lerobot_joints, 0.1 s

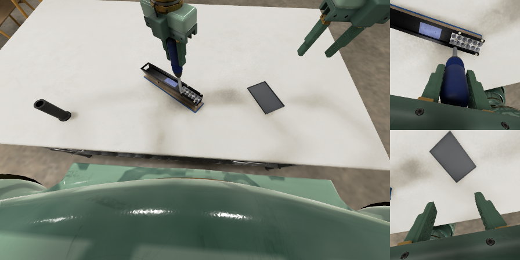R joints 112 56 -83 106 -127 129 5, 489 -283 258, 0 1 -100, 0 -100 -1, 60. L joints 115 26 -94 102 137 -109 81, 481 78 222, 0 0 -100, -50 -87 0, 32. Torso joints 242. Base. Camera 164 4 489, 36 2 -93, 7 -100 0
{"right_j1.pos": 111.7, "right_j2.pos": 55.9, "right_j3.pos": -82.8, "right_j4.pos": 105.6, "right_j5.pos": -126.9, "right_j6.pos": 129.0, "right_j7.pos": 4.7, "right_grip.pos": 55, "left_j1.pos": 115.4, "left_j2.pos": 25.6, "left_j3.pos": -93.5, "left_j4.pos": 101.7, "left_j5.pos": 137.1, "left_j6.pos": -109.0, "left_j7.pos": 80.8, "left_grip.pos": 29, "t1.pos": 242.0, "forward.pos": 0.0, "left.pos": 0.0, "turn_left.pos": 0.0}

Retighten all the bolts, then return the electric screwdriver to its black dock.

{"right_j1.pos": 111.7, "right_j2.pos": 56.0, "right_j3.pos": -82.8, "right_j4.pos": 105.6, "right_j5.pos": -126.9, "right_j6.pos": 129.0, "right_j7.pos": 4.7, "right_grip.pos": 55, "left_j1.pos": 115.3, "left_j2.pos": 25.5, "left_j3.pos": -93.5, "left_j4.pos": 101.6, "left_j5.pos": 136.9, "left_j6.pos": -108.9, "left_j7.pos": 80.7, "left_grip.pos": 0, "t1.pos": 242.1, "forward.pos": 0.0, "left.pos": 0.0, "turn_left.pos": 0.0}
